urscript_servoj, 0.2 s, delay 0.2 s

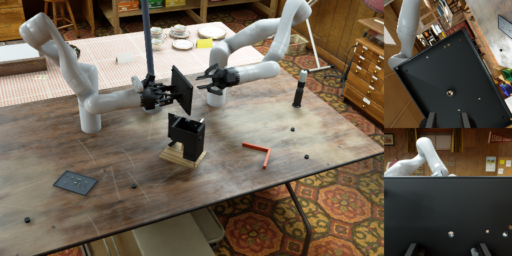R joints -39 43 -46 123 -75 63 152, 408 -62 340, 0 100 -3, 100 0 0, 57. L joints -47 51 -63 122 -69 50 85, 411 60 362, 0 -100 0, 50 0 -87, 24. Camera 1738 -632 1211, -73 36 -58, 41 91 5
servoj([-0.6728, 0.7459, -0.7976, 2.1488, -1.3015, 1.0989, 2.6515]) # right
rq_move(84) # right
servoj([-0.8268, 0.8875, -1.1030, 2.1269, -1.2019, 0.8804, 1.4813]) # left
rq_move(184) # left

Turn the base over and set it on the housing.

servoj([-0.6056, 0.7655, -0.8302, 2.1629, -1.4037, 1.0515, 2.7106]) # right
rq_move(113) # right
rq_move(183) # left
